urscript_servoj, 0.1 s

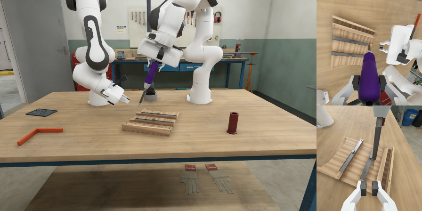R joints -5 9 22 148 91 51 24, 440 -118 898, 1 85 -52, 100 2 5, 10. L joints 11 -10 25 136 33 43 14, 451 22 1065, 0 -38 -93, 0 -93 38, 34. Camera 1343 6 1186, -94 4 -33, 4 100 0
servoj([-0.0858, 0.1647, 0.3912, 2.5862, 1.5878, 0.8942, 0.4140]) # right
rq_move(224) # right
servoj([0.1991, -0.1672, 0.4411, 2.3802, 0.5707, 0.7532, 0.2526]) # left
rq_move(148) # left

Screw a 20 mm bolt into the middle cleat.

servoj([-0.1202, 0.0903, 0.3456, 2.6515, 1.4737, 0.8742, 0.3618]) # right
servoj([0.1842, -0.0333, 0.5019, 2.2329, 0.3301, 0.7811, 0.4702]) # left
rq_move(255) # left
